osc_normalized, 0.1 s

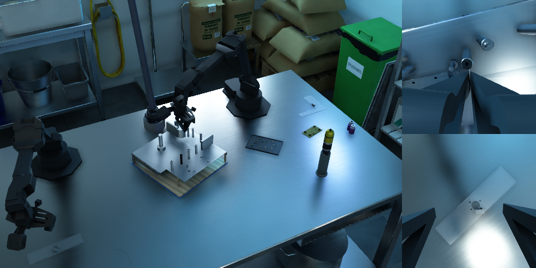R 510 -577 129, -29 23 -93, 60 80 1, 66. L 220 59 110, 2 0 -100, 100 8 2, 1. Camera 1635 -504 1308, -71 32 -63, 42 91 -1

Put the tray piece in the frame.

[0.000, 0.000, 0.000, 0.000, 0.000, 0.000, -0.99, 0.001, -0.001, -0.005, 0.000, 0.000, 0.000, 1.00]
